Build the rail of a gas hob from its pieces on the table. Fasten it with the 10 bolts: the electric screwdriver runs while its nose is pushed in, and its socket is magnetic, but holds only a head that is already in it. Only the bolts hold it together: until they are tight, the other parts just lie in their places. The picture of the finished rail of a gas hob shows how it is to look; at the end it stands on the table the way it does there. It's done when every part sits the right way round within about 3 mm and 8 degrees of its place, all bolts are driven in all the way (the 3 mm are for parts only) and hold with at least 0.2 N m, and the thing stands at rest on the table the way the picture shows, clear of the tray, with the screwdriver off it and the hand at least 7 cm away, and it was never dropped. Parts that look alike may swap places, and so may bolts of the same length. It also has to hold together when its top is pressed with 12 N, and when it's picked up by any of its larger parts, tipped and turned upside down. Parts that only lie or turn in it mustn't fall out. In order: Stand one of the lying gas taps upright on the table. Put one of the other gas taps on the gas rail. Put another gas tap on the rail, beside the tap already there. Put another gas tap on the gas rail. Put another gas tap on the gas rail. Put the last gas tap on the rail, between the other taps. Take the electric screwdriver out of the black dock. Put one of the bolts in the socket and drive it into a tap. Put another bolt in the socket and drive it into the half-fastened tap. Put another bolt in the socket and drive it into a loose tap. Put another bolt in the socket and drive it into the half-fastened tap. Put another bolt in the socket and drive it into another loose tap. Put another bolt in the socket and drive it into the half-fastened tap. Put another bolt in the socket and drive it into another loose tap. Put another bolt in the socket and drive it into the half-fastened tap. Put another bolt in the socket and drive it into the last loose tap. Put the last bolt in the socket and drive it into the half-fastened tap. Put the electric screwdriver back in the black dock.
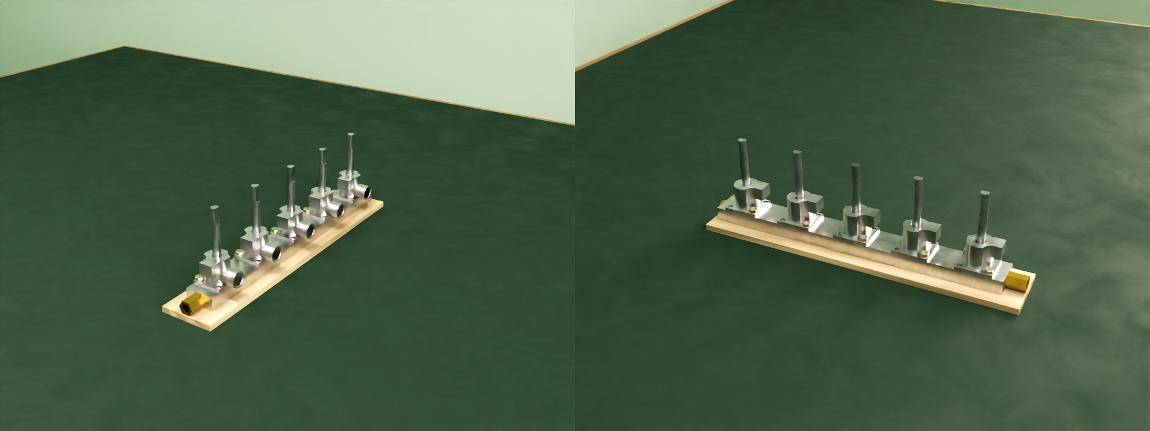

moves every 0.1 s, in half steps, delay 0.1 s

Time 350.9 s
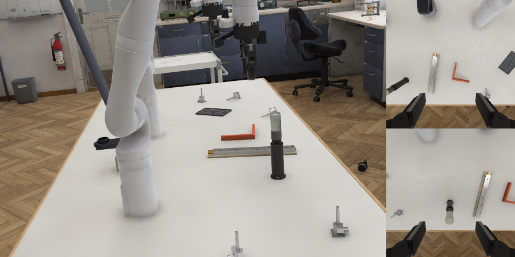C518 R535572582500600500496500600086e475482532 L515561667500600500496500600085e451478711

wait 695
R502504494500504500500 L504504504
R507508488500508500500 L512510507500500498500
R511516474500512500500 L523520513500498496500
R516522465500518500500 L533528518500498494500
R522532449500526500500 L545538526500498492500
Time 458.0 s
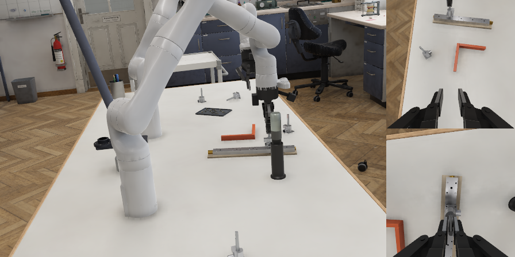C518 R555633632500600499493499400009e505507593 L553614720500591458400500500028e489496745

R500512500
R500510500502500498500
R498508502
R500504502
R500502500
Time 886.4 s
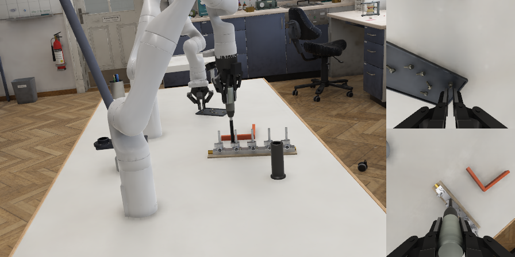C518 R523604640500600500574500567032e498493571 L497649779501597526400500504008e467500771

R500504502 L500506500500500500492
R500502500
R500502500
R500502500
hold
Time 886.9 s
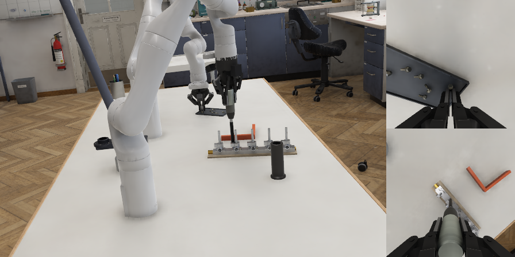C518 R523605640500600500574500567032e498494572 L497650779501597526400500505003e467501771

R500502500
hold
R500502500
R500502500 L498498500
L498490500
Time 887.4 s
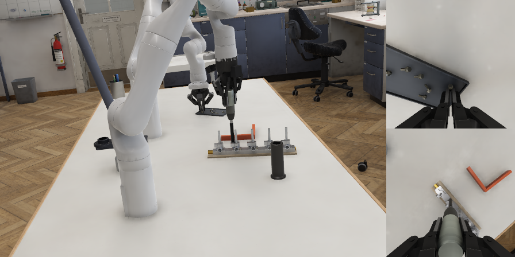C518 R523606640500600500574500567032e498494572 L497650779501597526400500505003e467500771

L500474500
L502458500
L500456500
L500468500
L500482502
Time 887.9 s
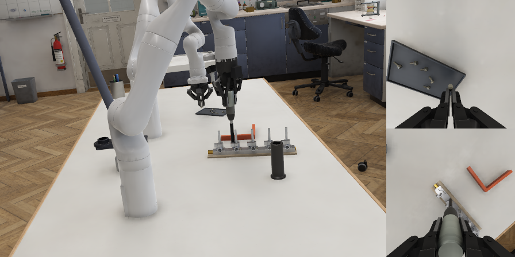C518 R523606640500600500574500567032e498494572 L496642778501596526400500505003e460494763

hold
hold
hold
hold
Le534482452
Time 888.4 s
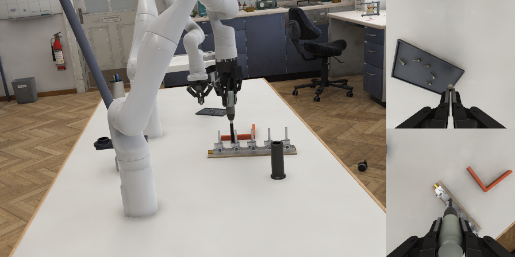C518 R523606640500600500574500567032e498494572 L497640779501597526400500505003e459493763

hold
R500498500
L500498500
hold
hold
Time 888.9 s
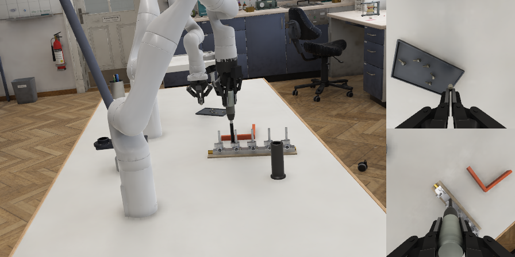C518 R523606640500600500574500567032e498494572 L497640779501597526400500505003e464491756

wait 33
R500502500
R500508500
R500512500
R500512500
R500516500
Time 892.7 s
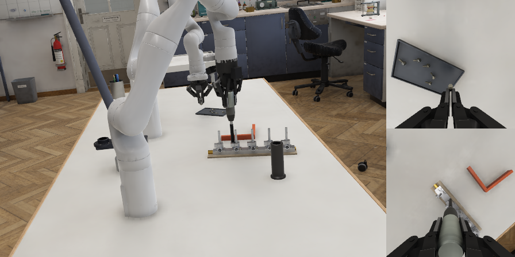C518 R523607640500600500574500567032e499494572 L497640779501597526400500505003e464491757

R500514500
R500512500500500500500
R500512498
R500514498
hold
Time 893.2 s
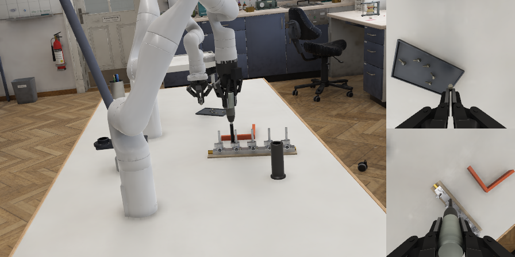C518 R523608640500600499574500567032e499495573 L497640779501597526400500505003e464491757

R500514498
R500514498
R500516498
hold
hold
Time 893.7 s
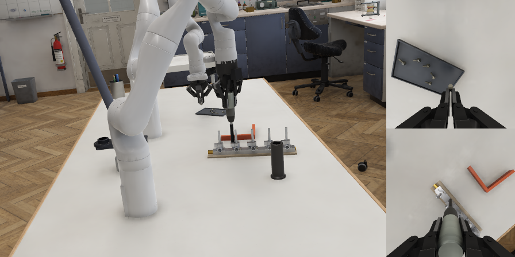C518 R523608640500600499574501567032e499495573 L497640779501597526400500505003e464491757

hold
hold
hold
hold
hold
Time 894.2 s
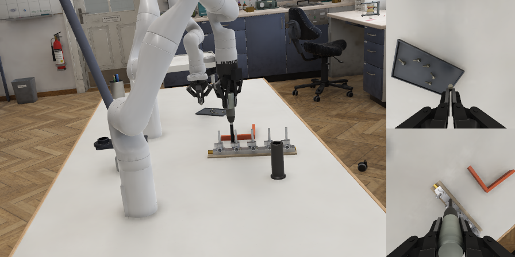C518 R523608640500600499574500567032e499495573 L497640779501597526400500505003e464491757

hold
R500514498
hold
R500514498
hold
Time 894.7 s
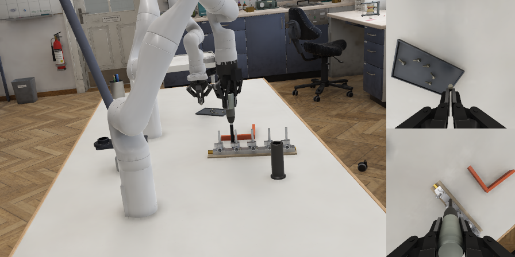C518 R522609640500600499574500567032e499495573 L497640779501597526400500505003e464491757

hold
hold
hold
hold
hold
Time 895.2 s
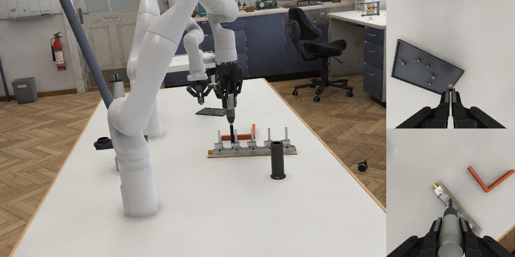C518 R523609640500600499574500567032e499495573 L497640779501597526400500505003e464491757

R500512498
hold
hold
R500514498
hold
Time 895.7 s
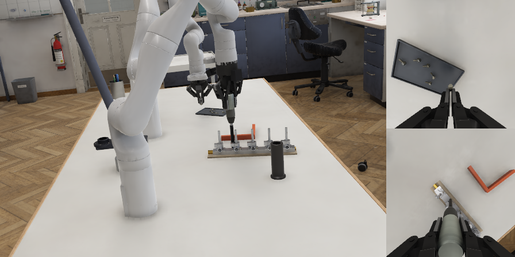C518 R522609640501600499573500568032e499495573 L497640779501597526400500505003e464491757

hold
hold
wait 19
R500510498
R500494498
R500476498
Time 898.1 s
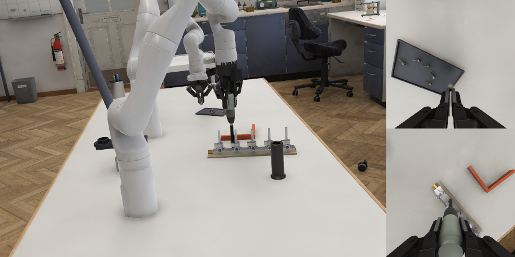C518 R523608640500600500574500567032e499495573 L497640779501597526400500505003e464491757

R500480498
R500486500
hold
hold
hold
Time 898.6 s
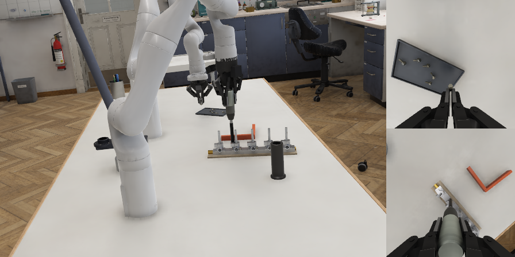C518 R523606640500600500574500567032e498494572 L497640779501597526400500505003e464491757

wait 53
L504500494
L509500488498500500500
L515500479494500500500
L523498471492500500500
L534496454488502501500
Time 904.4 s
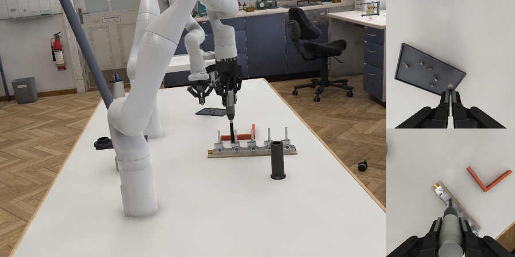C518 R523606640500600500574500567032e498494572 L499640775501597524400500505003e464491757

L543492438486502501500
L548492426482500501500
L552492420480500501500
R500496500 L552492416478502501500
R500490498 L552488414478502501500
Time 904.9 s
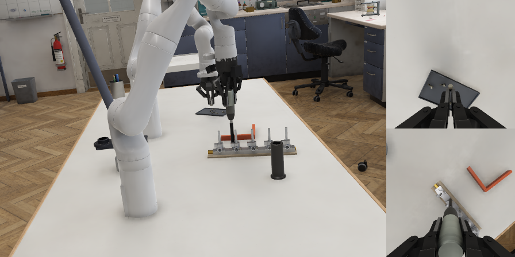C518 R523606640500600500574500567032e498494572 L511638758501600510400500505003e467494760

R502478498 L552490410478502501500
R502468498 L552490408480502501500e533526524
R502456500 L550492410480502503500
R500444500 L548490414478500501500
R502432502 L548492412478500501500
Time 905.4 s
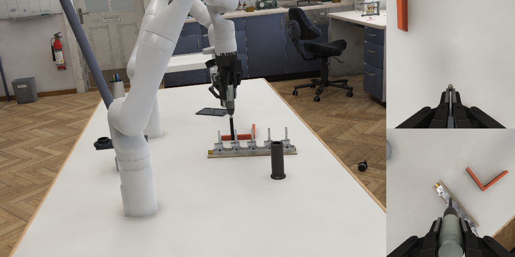C518 R523598640500600500574500567032e495492570 L525635734499600491400500507003e476500765

R506428502502500500500 L548492408480502501500
R518434505508500500500 L550490406480502501500
R530446507514502501500 L554490412478502501500
R547462512520502499500 L556490415478502501500
R561476515526502497500 L556490415478500501500
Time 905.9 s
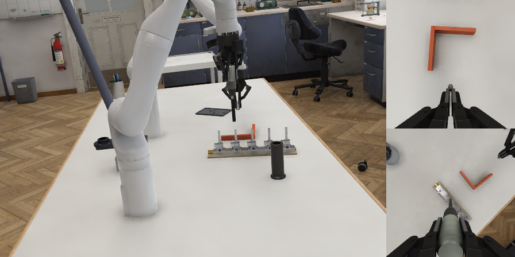C518 R527582641500600507575495566032e493490564 L538632711498596473400500508003e489509768

R577496516534502498500 L556490415480500501500
R587510518540502498500 L556490415480502501500
R587522520538500498500 L552490416480502501500
R577524522536498496500 L546488424482500501500
R561524523530498495500 L539490438484500501500
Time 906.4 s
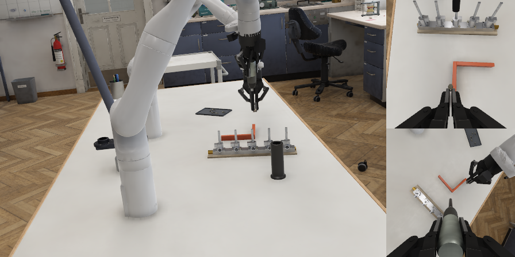C518 R548583646502593537575474561032e503493552 L553629688496590456400500509003e504519767

R547520518522500497500 L532490449488500499500
R531518517514500499500 L524494465492500500500
R519518515510500498500 L515496477494500500500
R507514512 L507498488
R502508508
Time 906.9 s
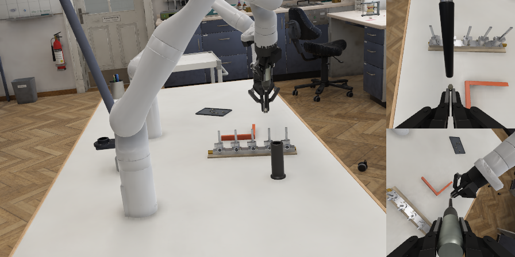C518 R557589651504586551574463557032e510498549 L559628678496586448400501509003e509524765

hold
R498502502 L500498502
hold
hold
hold
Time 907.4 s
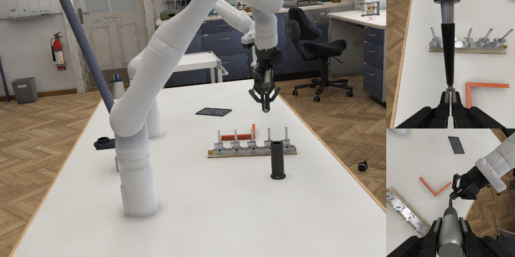C518 R557589652504586551574463557032e510498549 L559627678496586448400501509003e509524765

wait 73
R500500500
R502504502
R502506506
R500506506
R500502506
hold
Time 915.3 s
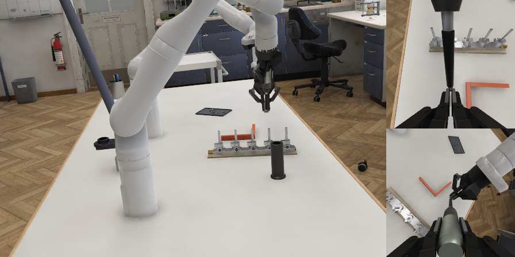C518 R557591652504586551574463557032e511498550 L559627678496586448400501509003e509524765

R498500504
R496502500
hold
R502502496
R506502498500498500500
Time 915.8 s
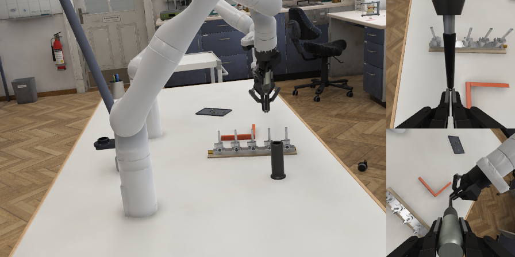C518 R557591653504586551573462556032e511498550 L559627678496586448400501509003e509524765

R504500502 L500500500
R502498504
R498498506
R496500504
R498502500
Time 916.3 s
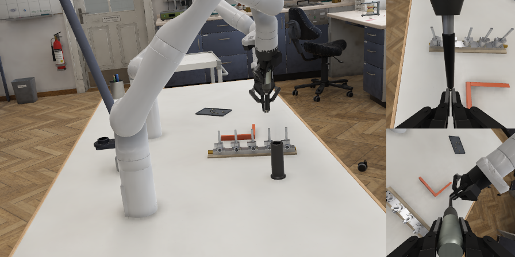C518 R557591653504586551573463557032e511499551 L559627678496586449400501509003e509524765

hold
R502502500
hold
hold
hold
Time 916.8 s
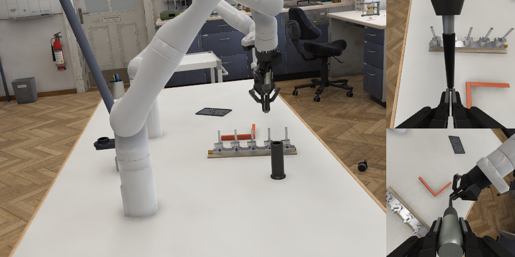C518 R557591653504586551573463557032e511499550 L559628678496586449400501509003e509524765

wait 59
R500504504
R500508504
R500512506
R500514506
hold
R500508504
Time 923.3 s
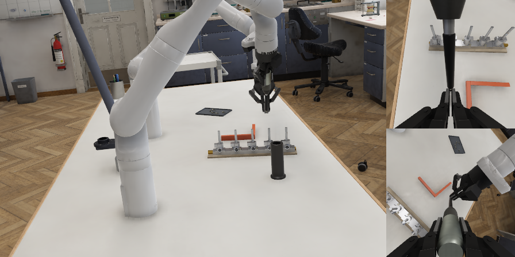C518 R557593654504586551573463557032e512499551 L559628679496586449400500509003e509524765

R500508504
R500502502
R498498498
R498494496
hold
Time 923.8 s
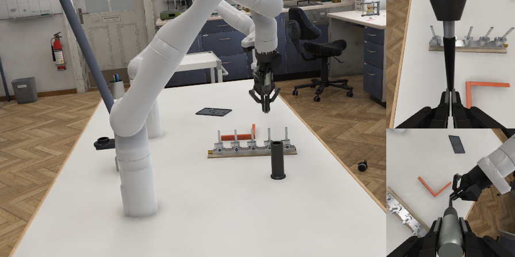C518 R557592653504586551573462557032e511499551 L559628678496586449400501509002e509524765

R500498500
hold
hold
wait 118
L500500500498500500514
L500500500498500500508
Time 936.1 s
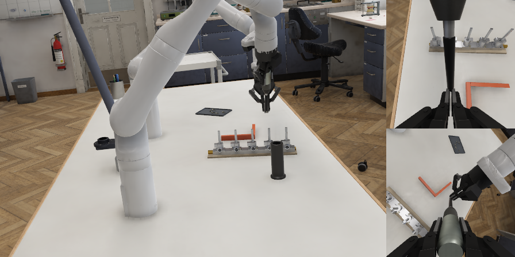C518 R557592653504586551573462557032e511499551 L559627678496585448400501509002e509524765

hold
L500500500
hold
hold
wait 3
R500496498 L500496502
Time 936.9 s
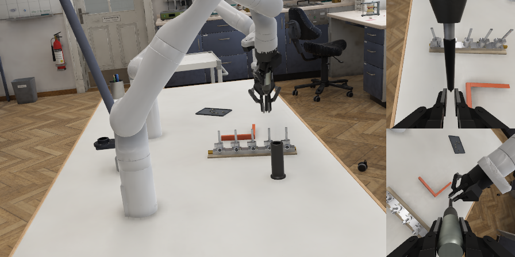C518 R557592653504586551573462557032e512499551 L559627678496585448400501509014e509524766

R500492496 L500490506
R498486492 L501484512502498500500
R499480488498500500500 L501482518502494500500
R497476482492502502500 L497480526502486500500
R497476478488502501500 L492482536504476500500
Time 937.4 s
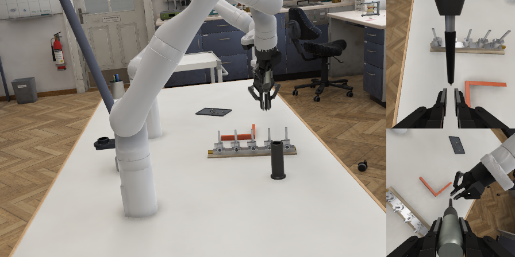C518 R557589651504586550573463557032e509497550 L559624681497586449400501506014e505521767

R493478476484502503500 L488486539506466500500
R491480474478502503500 L486492543508458500495
R489482471472500503500 L484500547508450500500
R489484473468500502500 L482504547510442502500
R489486473466500502500 L482508549510440504500
